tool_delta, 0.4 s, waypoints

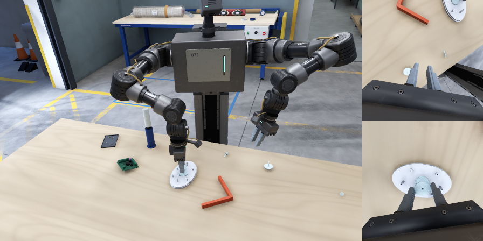R -56 809 931, 3 100 0, -3 0 -100, 41. L 267 709 949, -29 95 4, -41 -16 90, 21. Base. Camera 865, -4 52 85, 100 7 0

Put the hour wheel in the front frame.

R498499512501497500490 L466486493515471524500 B500500500
